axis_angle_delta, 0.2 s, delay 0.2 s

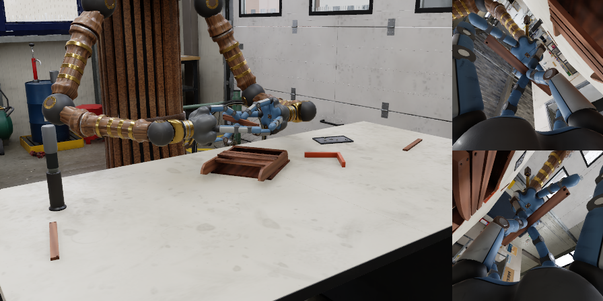R 586 28 930, 0 100 -1, 0 1 100, 9, tips 0 -15 179, 146 0 158, 0 14 179, -145 0 159. L 588 69 930, 1 -100 0, -1 0 -100, 0, tips 0 10 179, 126 0 172, 0 -9 179, -135 0 167. Base. Camera 1891 -872 1266, -80 53 -27, 55 83 -2

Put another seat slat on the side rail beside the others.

right position: 2.3 -5.5 -0.5; rotation: -0.99 0.11 -0.03 4.8; gripper: 0.7; thumb: 0.0 0.0 0.0; index: 0.1 0.0 0.0; middle: 0.0 -0.1 0.0; ring: -0.2 0.0 -0.1
left position: 0.1 1.0 -0.9; rotation: 0.94 0.35 0.01 4.8; thumb: 0.0 -0.4 -0.1; index: 0.1 0.0 -0.1; middle: 0.0 0.7 -0.4; ring: 0.0 0.0 0.0
